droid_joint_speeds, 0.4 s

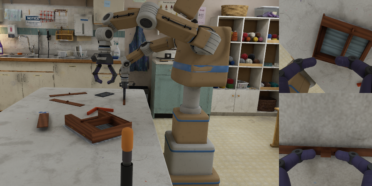R joints 77 47 -123 47 -49 20 10, 404 -538 4, 1 1 -100, -1 100 1, 34, tips 0 -26 130, 0 25 131. L joints 116 6 -128 58 -76 38 -74, 496 219 274, -1 5 -100, 84 -54 -3, 32, tips 0 25 131, 0 -24 131. Torso joints 532. Base. Camera 396 1400 506, -6 -97 -23, -100 5 3

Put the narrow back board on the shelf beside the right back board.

[0.00, 0.00, 0.00, 0.00, 0.00, 0.00, 0.00, 0.82, 0.000, 0.016, 0.001, 0.000, -0.013, 0.000, 0.00, 0.00, 0.00, 0.00, 0.00, 0.00, 0.00, 0.74, 0.000, 0.000, 0.000, 0.000, 0.000, 0.000, 0.000, 0.000, 0.000, 0.000]
